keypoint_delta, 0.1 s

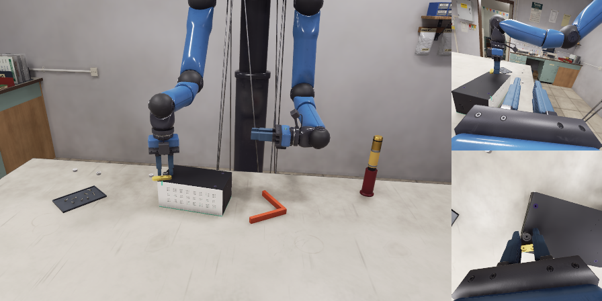R -193 499 986, -1 100 -1, 98 1 19, 26. L 108 407 1107, -99 -1 12, 12 0 99, 27. Base. Camera 609, 1 39 92, 100 -1 0

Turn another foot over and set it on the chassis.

R500492501499499500499499500 L500500500 B500500500
